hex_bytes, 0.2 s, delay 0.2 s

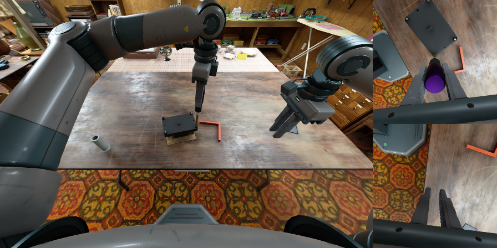R 330 371 272, -1 100 -1, 0 1 100, 19. L 53 330 400, -2 100 2, 26 -1 96, 34. Base. Head 0 50. Camera 1380, 0 77 64, 100 0 0

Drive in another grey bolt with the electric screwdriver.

800800800800800800D9F800800800800800800FD1800800800800800
